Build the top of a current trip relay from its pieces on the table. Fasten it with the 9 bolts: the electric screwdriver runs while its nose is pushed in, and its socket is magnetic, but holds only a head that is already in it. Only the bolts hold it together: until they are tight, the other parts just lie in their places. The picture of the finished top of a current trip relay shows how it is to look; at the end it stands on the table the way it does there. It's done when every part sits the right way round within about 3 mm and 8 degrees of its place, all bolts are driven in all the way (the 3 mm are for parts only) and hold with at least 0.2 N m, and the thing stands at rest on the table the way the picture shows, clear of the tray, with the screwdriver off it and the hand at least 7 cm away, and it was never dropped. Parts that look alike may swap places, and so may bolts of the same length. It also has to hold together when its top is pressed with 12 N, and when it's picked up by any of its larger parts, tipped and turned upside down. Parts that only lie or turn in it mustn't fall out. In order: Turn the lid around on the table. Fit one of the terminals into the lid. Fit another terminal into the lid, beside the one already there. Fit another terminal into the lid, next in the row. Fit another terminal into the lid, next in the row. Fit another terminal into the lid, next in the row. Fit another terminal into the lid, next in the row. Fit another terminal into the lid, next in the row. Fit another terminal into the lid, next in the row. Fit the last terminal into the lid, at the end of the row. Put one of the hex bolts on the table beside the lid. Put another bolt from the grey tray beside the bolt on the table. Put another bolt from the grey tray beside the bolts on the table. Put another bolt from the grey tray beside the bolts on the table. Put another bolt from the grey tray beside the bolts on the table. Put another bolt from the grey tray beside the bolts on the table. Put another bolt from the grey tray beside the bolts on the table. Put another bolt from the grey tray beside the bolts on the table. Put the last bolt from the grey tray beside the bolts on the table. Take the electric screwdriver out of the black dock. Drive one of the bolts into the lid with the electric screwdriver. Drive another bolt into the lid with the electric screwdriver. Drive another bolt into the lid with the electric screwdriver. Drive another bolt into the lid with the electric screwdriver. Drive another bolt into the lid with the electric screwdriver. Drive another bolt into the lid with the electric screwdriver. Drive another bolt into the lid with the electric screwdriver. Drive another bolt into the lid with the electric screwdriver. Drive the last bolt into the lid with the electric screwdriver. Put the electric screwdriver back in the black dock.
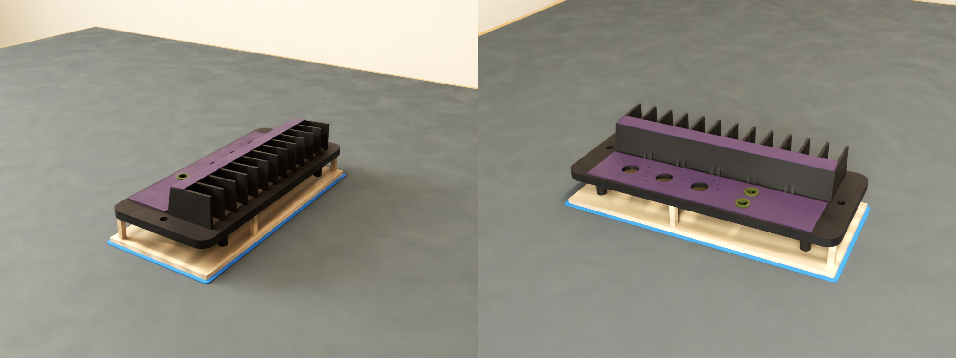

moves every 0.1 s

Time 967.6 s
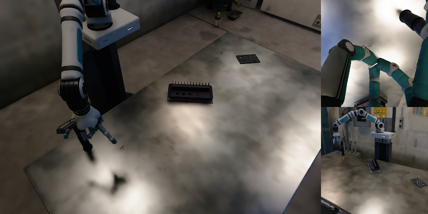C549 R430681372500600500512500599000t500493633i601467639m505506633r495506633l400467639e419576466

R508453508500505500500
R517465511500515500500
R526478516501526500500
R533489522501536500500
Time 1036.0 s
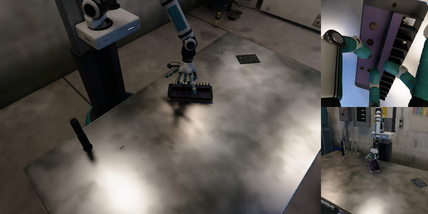C549 R533716479494598480578517560030t500477632i612463630m513518633r486518633l389464631e479573515

R477500473499541493500t500507496i495502504m496494496r504494496l504501504
R477499471499540494500t500500501i501500499m500500501r500501501l498499498
R477498471499540494500r499502502
R477498470499541494500
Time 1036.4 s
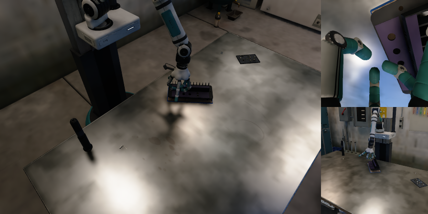C549 R523716467492598483599509505026t500478632i612464630m512517632r488517632l388463630e475573507

R476498470499541494500m501502501
R475499471499540494500t500501500m499499500r501499500
R476499471498540495500t500502499i499500501m499498499r501498499l501500500
R477499471498541495500t500504498i496501504m497496498r502497498l503501503
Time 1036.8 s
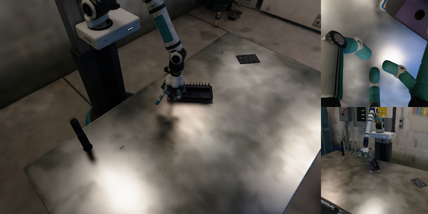C549 R514716454491599486585500447025t500479632i613463629m512517632r488517632l388463630e470572499

R477499472499541495500t500506496i494502505m496495496r503495496l506502505
R477498472499540495500t500500501i501500499m500501501r500500501l499500499
R477498471498540495500
R477499471498541496500
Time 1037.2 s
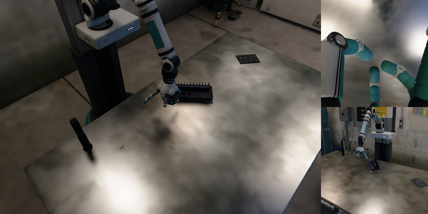C549 R505716442491599490540494408023t500480632i612464630m511516632r489515632l389464630e464573492

R477499472498541496500r499502501
R477498472498540496500t500501500m500499500r501499500
R476498473499540496500t500502499i499500501m499498499r501498499l500500501
R476499472499541496500t500504497i495501504m497496497r503496497l504501504
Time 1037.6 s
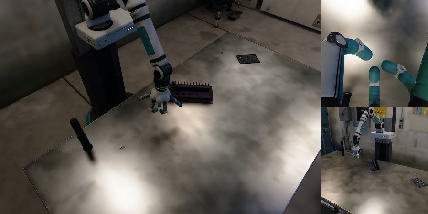C549 R497715431492599493488492401022t500481632i613463629m511516633r489515632l387463629e459574485

R476499472499541497500t500507496i494502505m496494496r504495496l506502505
R475499472498541497500t500500501i501500499m500500501r500501501l500500499
R474500472498541497500
R473501472499540497500t500498503m501501503r499501503
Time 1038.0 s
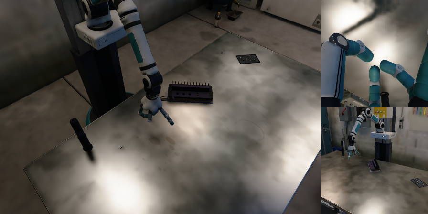C549 R485716418493600496427493432019t500483632i612464630m510514632r490514632l392465634e453577478

R475502471499540497500t500501500m500499500r500499500l495499495
R477504471499541497500t500504497i497501503m497496497r502496497l497499498
R476508473499541497500t500508495i494502505m495494495r504494495l501500501
R476510474499540498500t500506496m496495496l504501503
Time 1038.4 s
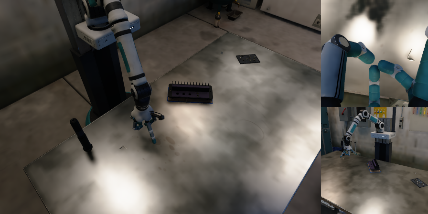C549 R477718407496600499403496478011t500486630i610464632m508511630r492511630l391464633e447582471

R476511474499540498500t500504498i494502505m498497498r502497498l507502505
R477511474500540498500t500495505i505498495m502504504r498503504l495499495
R479510476500537498500t500494505m502505504r498504504
R483508479499532498500m502504503
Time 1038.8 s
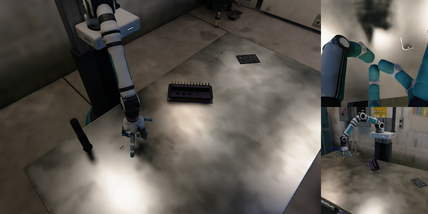C549 R467723394499600501409499541013t500485632i611464631m508512632r491512632l390464631e441590464

R488506485499523499500
R492504491500515499500
hold
R499499500499502500500
